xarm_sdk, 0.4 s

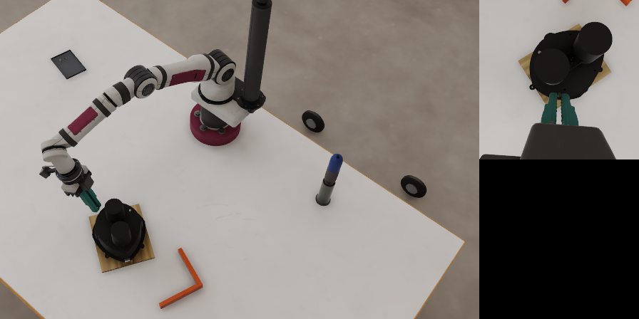R 512 -16 119, -11 32 -94, 94 34 1, 6. Camera 989 764 1655, -47 -31 -83, -63 78 6
arm.set_servo_cartesian([511.9, -15.9, 118.5, 179.4, -19.8, 110.2])
arm.set_gripper_position(64)

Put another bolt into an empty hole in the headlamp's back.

arm.set_servo_cartesian([518.2, -7.0, 93.9, 178.5, -22.9, 113.1])
arm.set_gripper_position(2)
